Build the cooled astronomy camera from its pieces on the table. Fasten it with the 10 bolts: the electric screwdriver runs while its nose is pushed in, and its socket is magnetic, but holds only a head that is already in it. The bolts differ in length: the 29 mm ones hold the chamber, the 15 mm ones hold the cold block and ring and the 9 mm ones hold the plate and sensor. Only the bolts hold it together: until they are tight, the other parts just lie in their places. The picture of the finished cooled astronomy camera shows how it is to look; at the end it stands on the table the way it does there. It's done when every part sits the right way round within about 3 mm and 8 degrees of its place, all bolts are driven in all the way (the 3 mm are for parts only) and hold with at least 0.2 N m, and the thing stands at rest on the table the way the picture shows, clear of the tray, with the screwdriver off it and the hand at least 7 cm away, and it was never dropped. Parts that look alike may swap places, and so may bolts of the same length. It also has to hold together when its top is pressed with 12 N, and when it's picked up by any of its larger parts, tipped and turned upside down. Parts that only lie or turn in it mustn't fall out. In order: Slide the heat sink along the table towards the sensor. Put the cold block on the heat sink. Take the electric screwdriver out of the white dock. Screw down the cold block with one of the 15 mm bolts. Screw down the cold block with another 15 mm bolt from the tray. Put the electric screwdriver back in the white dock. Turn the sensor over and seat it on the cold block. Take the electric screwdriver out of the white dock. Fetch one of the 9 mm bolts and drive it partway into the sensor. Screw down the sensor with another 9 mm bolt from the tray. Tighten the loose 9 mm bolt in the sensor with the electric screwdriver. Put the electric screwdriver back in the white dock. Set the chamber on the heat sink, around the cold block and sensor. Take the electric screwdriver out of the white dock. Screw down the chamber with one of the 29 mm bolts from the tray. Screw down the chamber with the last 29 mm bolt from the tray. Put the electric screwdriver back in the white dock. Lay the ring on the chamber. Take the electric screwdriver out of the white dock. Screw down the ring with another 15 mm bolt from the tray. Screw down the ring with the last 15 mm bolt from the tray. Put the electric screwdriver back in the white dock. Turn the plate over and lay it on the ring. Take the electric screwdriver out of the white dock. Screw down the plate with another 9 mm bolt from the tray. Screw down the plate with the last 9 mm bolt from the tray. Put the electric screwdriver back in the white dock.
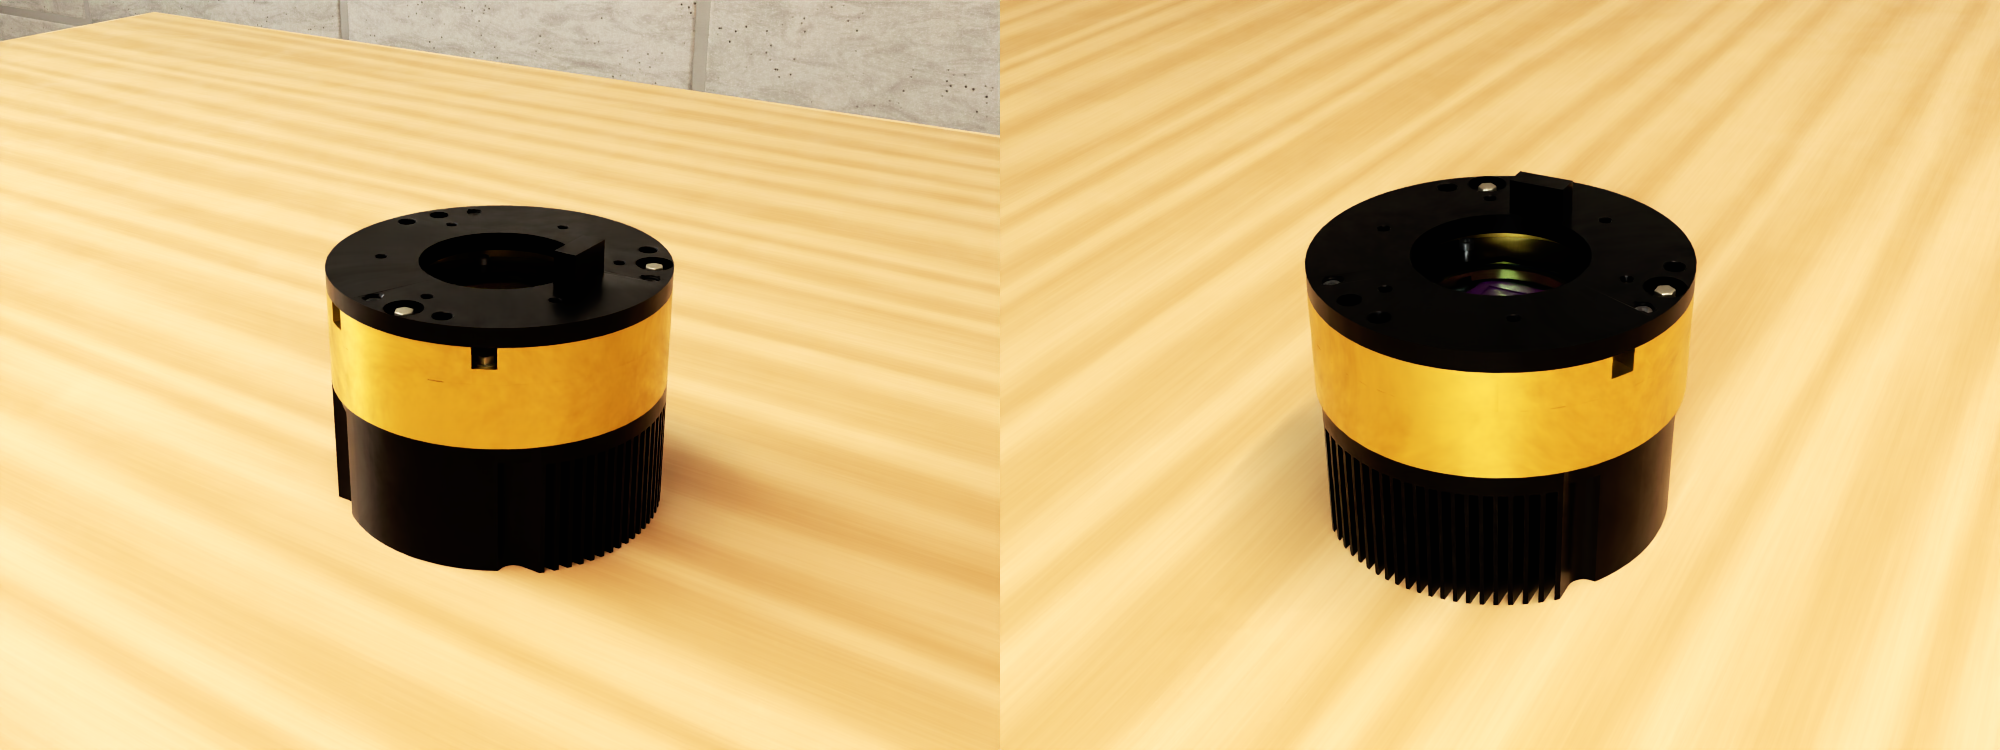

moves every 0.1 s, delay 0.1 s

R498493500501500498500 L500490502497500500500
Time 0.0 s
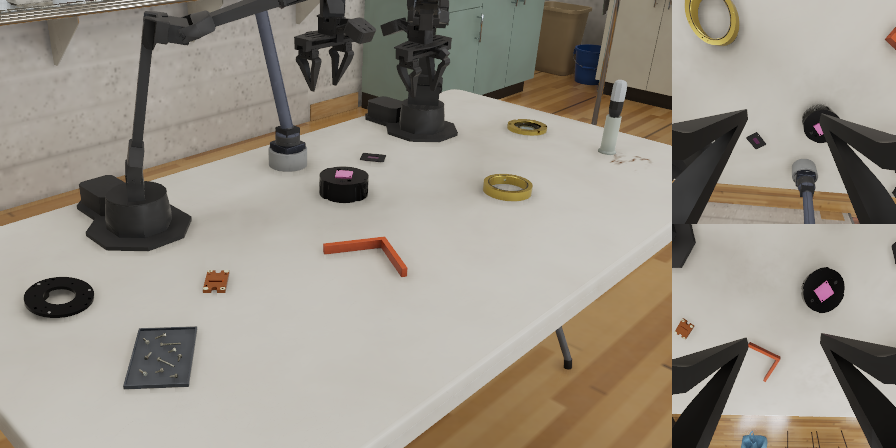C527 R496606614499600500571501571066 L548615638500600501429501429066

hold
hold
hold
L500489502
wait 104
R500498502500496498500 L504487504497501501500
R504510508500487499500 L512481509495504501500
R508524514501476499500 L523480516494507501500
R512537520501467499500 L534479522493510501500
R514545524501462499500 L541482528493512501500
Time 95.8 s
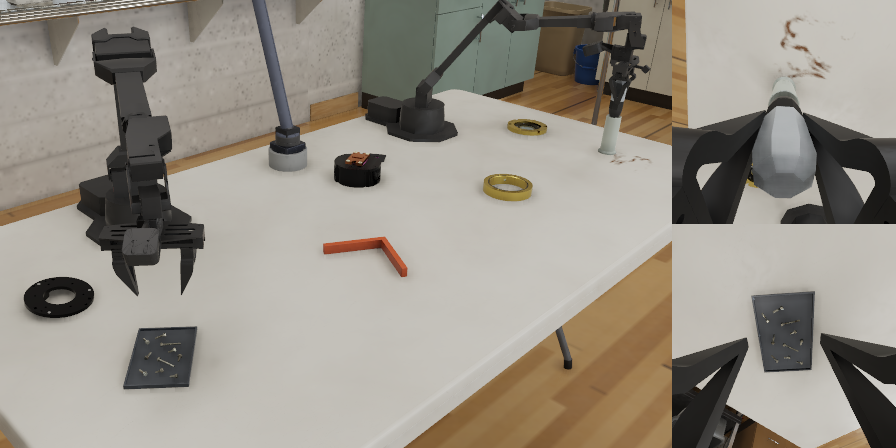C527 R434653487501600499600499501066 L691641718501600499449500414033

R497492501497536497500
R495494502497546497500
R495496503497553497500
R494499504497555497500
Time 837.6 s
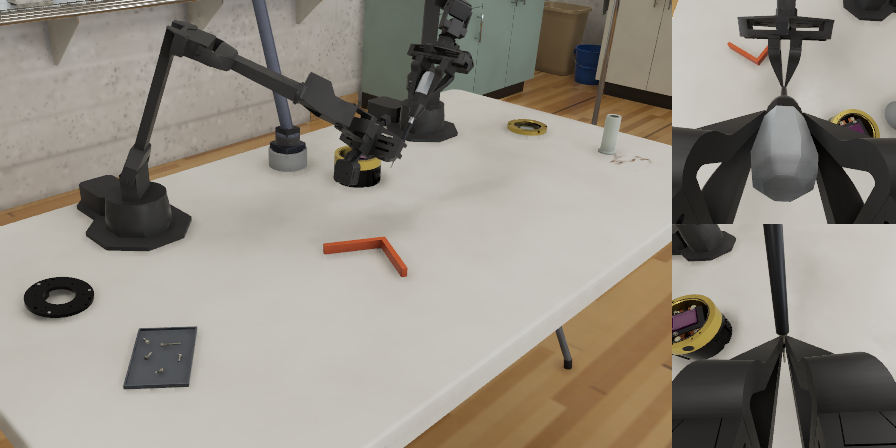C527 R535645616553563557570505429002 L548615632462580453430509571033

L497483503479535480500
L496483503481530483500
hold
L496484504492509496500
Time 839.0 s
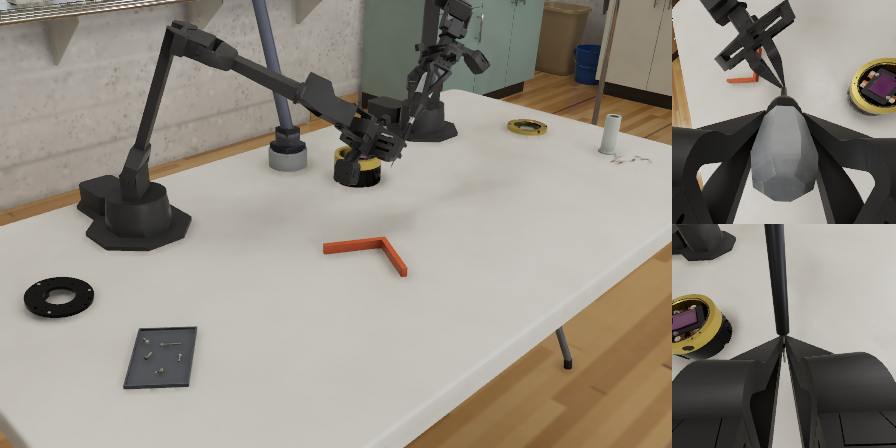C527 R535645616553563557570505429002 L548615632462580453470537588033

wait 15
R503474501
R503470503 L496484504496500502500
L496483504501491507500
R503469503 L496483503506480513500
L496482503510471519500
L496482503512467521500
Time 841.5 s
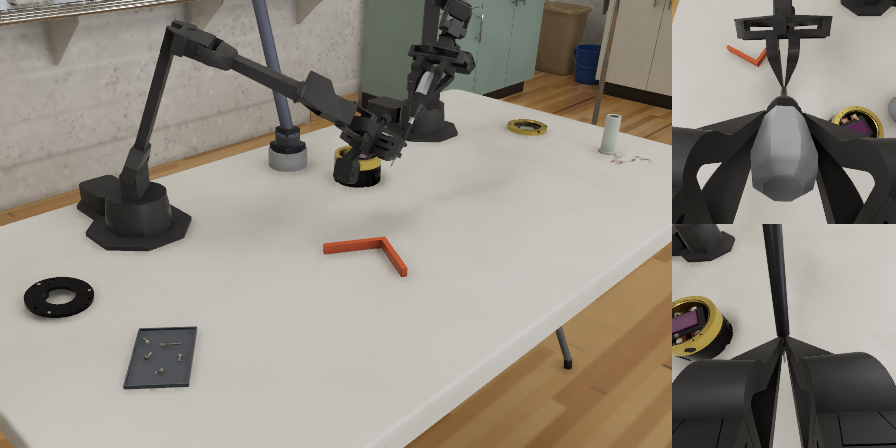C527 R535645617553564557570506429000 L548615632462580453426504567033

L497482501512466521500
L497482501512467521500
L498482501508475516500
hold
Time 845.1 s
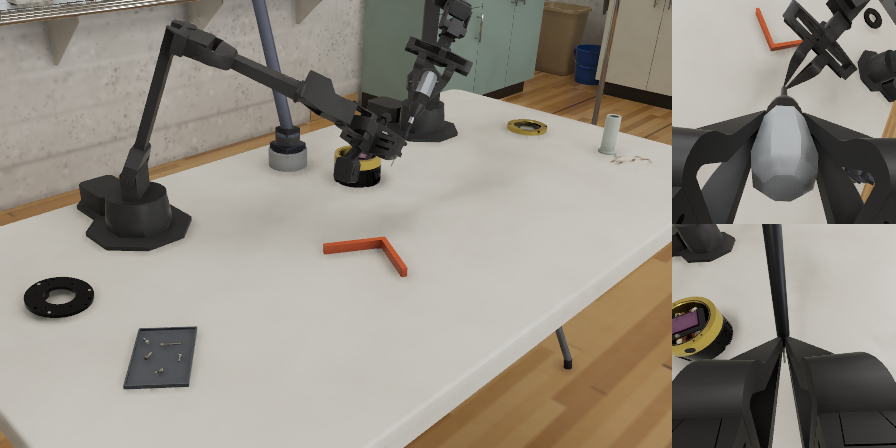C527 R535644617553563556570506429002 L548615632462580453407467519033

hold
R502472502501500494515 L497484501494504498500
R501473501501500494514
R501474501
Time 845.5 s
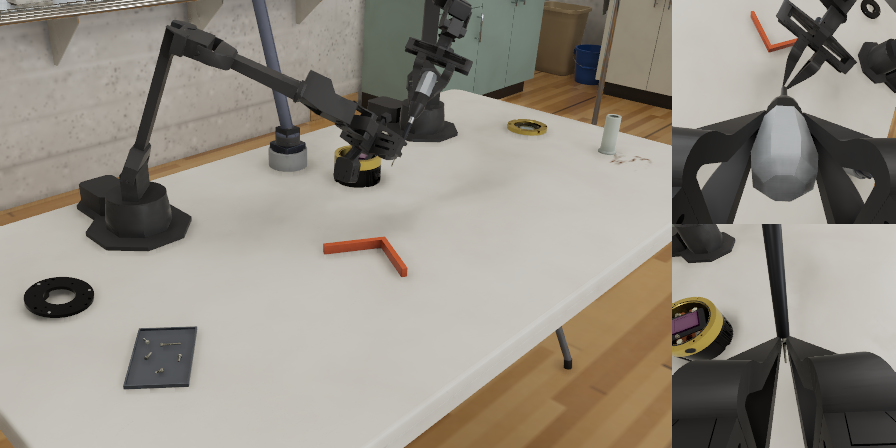C527 R535644617553563557570506429009 L547615632462580454408472526033

L498484501
hold
hold
hold
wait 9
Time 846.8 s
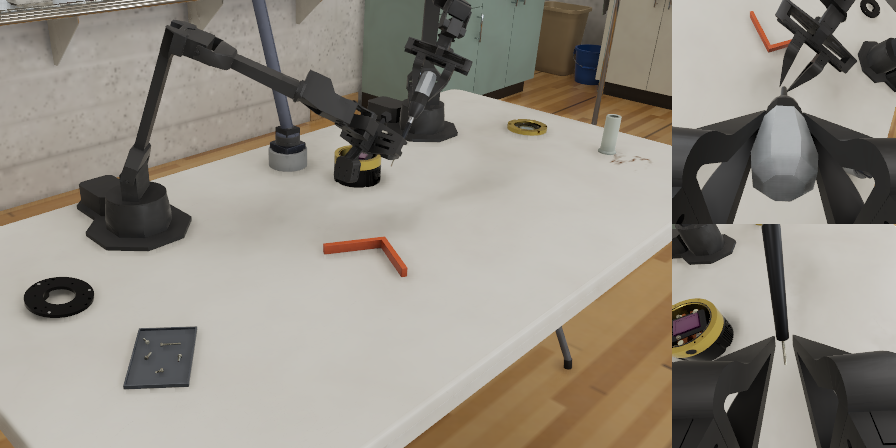C527 R535644617553563557570506429016 L547615632462580454408472527033

hold
hold
hold
hold
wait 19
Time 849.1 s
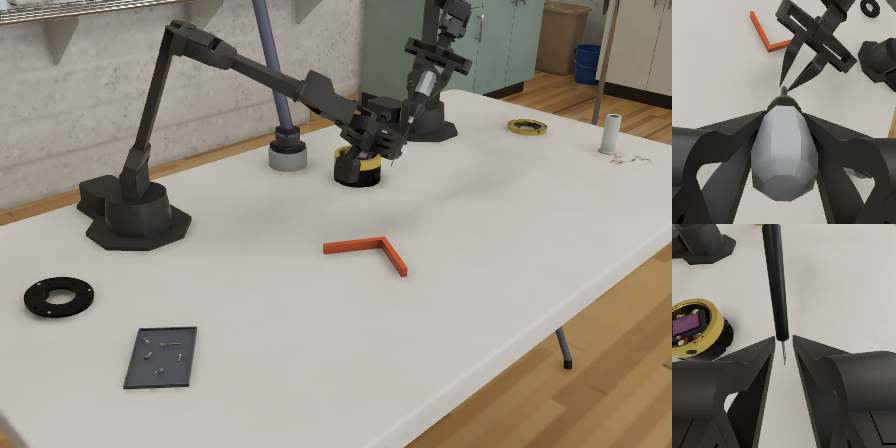C527 R535644617553563557570506429016 L547615632462580454408472527033

hold
R500476499500500495500 L498483501
R495473494 L497480502494501500500
R490470487499499495514 L495476504
R486468476495498493500 L494474504493502500500
R485468465491495491500 L493473506493503499500
R488473454485491487500 L489473509494507496500
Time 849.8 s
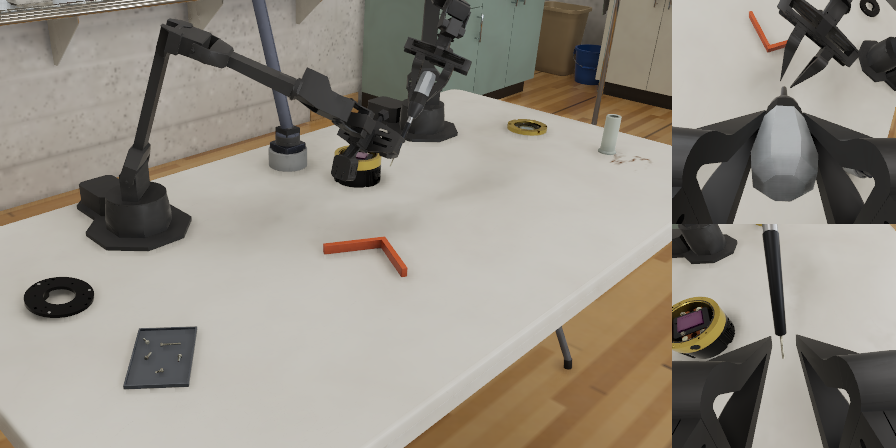C527 R534642614553563557571504429027 L547615632462580454408472527033

R491479445479488484500 L482473515494512494500
R493493440476485484500 L472473523495520490500
R493504437474484486500 L464473530495526487500
R490507434473482488500 L460473536496530484500
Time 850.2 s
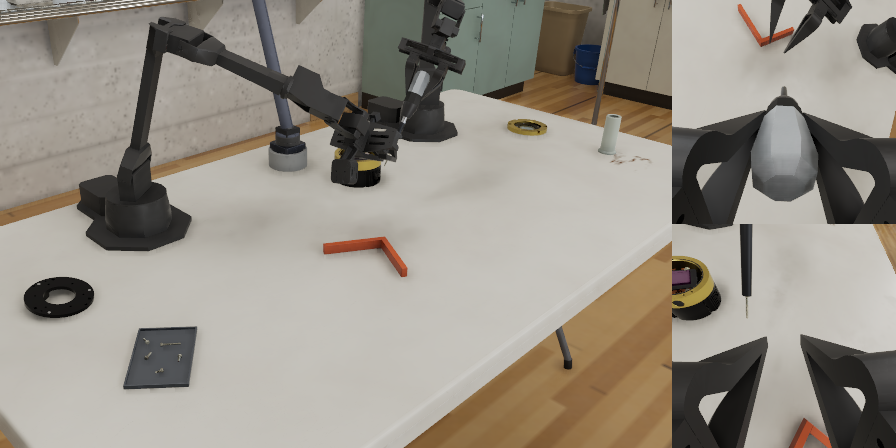C527 R531641599554567551578482440030 L543616635462583459410477537033

R487508431472481489500 L460473540496533483500
R484510428471479490500 L461473544496535482500
R482510427471478490500 L462472548496538482500
R479508427471478492500 L466471550497538481500
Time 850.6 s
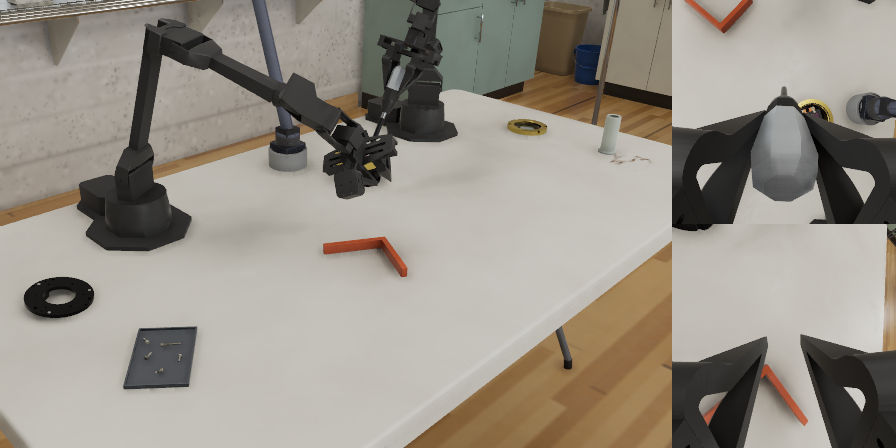C527 R527645579553575541585458467030 L531616646467591474425491566033

R476507428472478493500 L470469551497539481500
R473505430473477495500 L474469552497539481500
R472505431474477496500 L477469553498539481500
R469504432475476498500 L482474549498535484500
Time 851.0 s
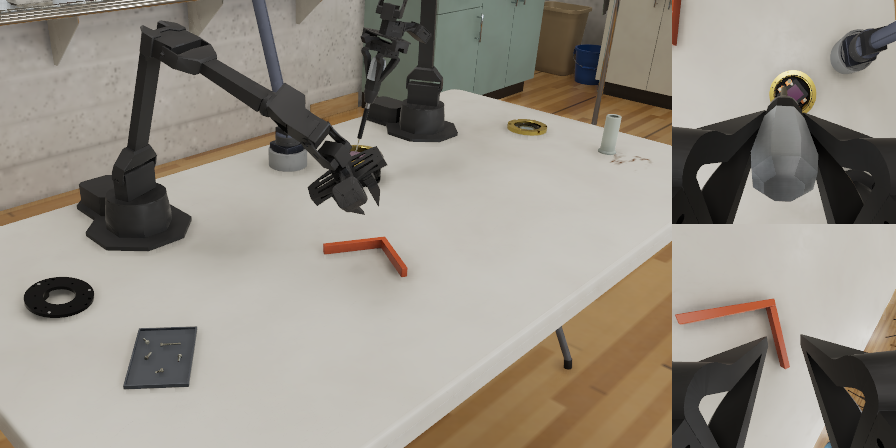C527 R519649557549582530585447505030 L521615660480597490459501591033

R467503432476476499500 L488481541498529487500
R464504435477477500500 L493487529497520492500
R461504439479477501500 L497493519497512495500
R458505442480477502500 L500495512
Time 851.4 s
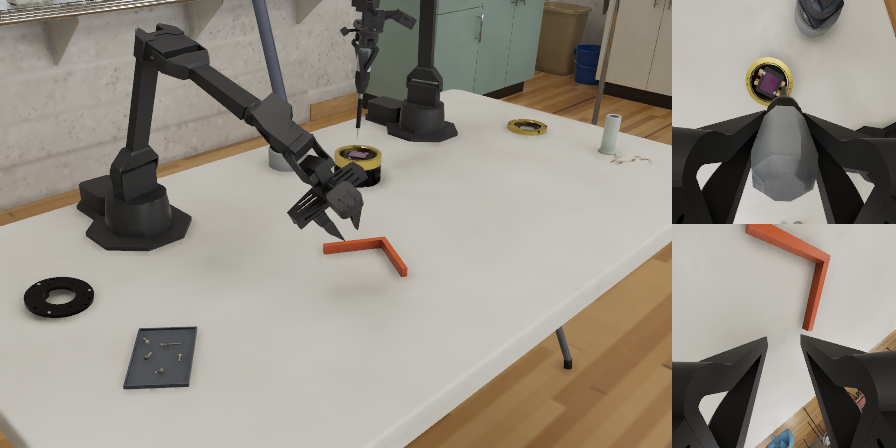C527 R509653537543588520577452541030 L515613672495600497492503600033

R454506444481476503500 L501494508496503500500
R451506444481475505500
R447505445482474506500
R445503447484474507500
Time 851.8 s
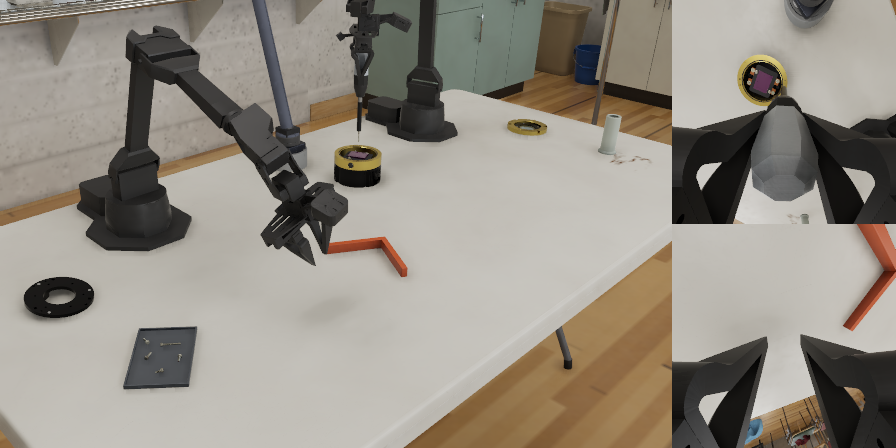C527 R495656520536593512563466570030 L515617674499600498497502600033

R444501448485474507500 L502484504
R441501451486474508500
R438501453487474509500
R435500457489474509500
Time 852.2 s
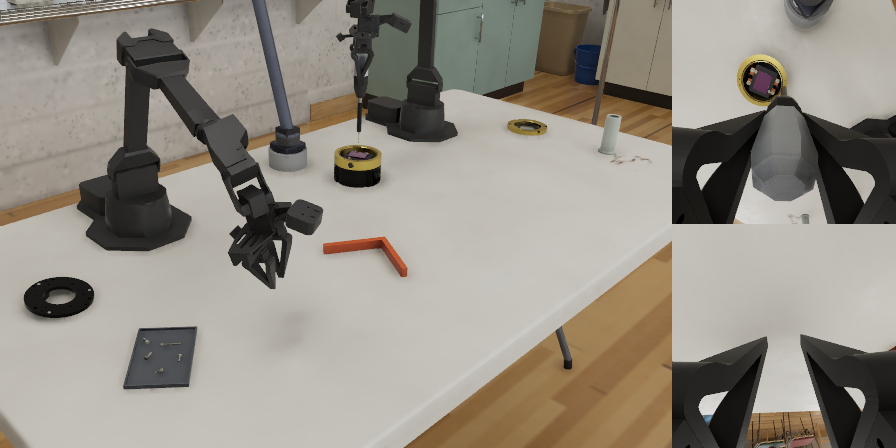C527 R477659505525597506540484590030 L515617674499600498497502600033

R434499462491474510500
R436497466493475510500
R439497470494477510500
R443501474496479509500
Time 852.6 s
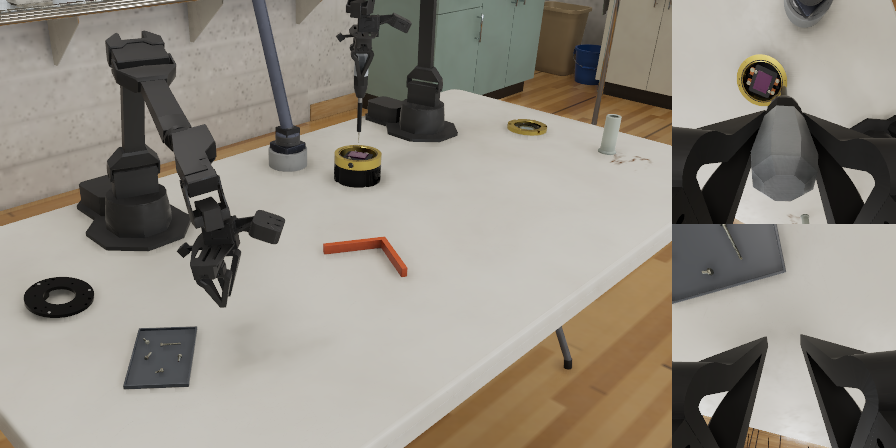C527 R457660493513599502512496599030 L515617674499600498497502600033

R447507479497481508500
R458513484498485506500
R470517489498490504500
R483517494
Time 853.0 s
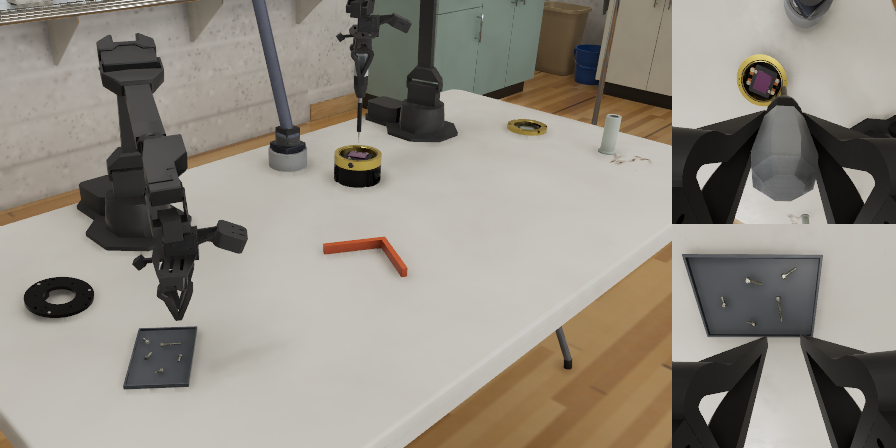C527 R441663487504600501490500599030 L515617674499600498497502600033

R491514496499498501500
hold
hold
hold
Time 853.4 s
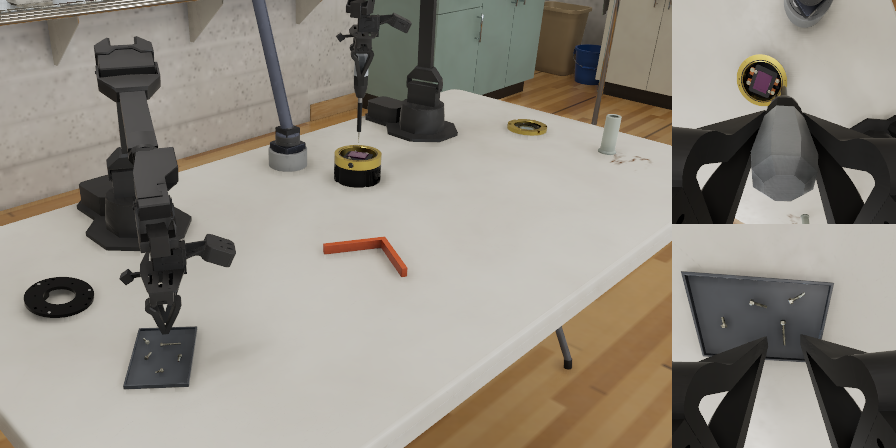C527 R437668485502600500485500599030 L515617674499600498497502600033

hold
hold
hold
hold
hold
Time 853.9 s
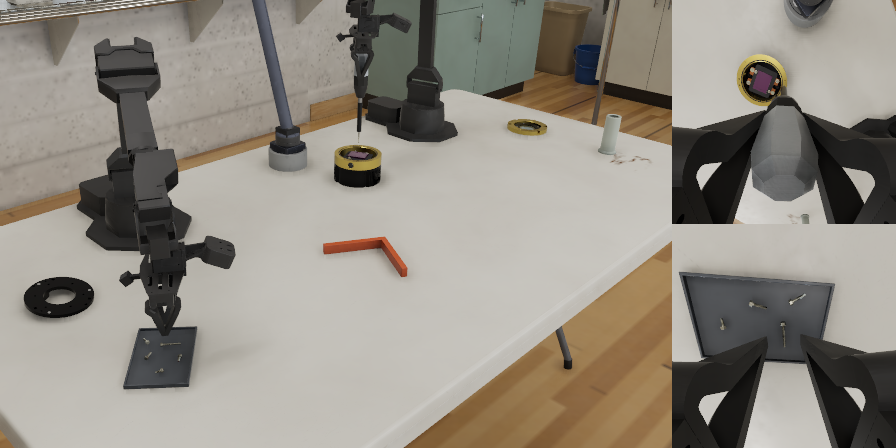C527 R436668485502600501485500599030 L515617674499600498497502600033

hold
hold
hold
hold
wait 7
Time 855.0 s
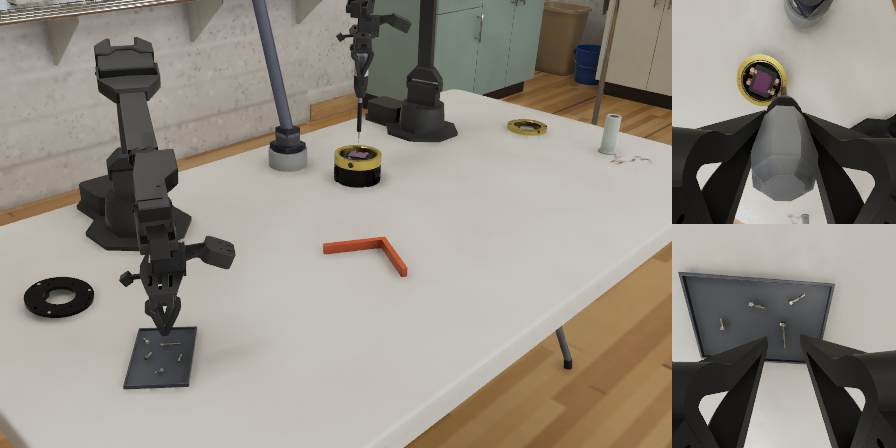C527 R436668485502600501485500599030 L515617674499600498497502600033

hold
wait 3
L503485503
L503486503
L504487503
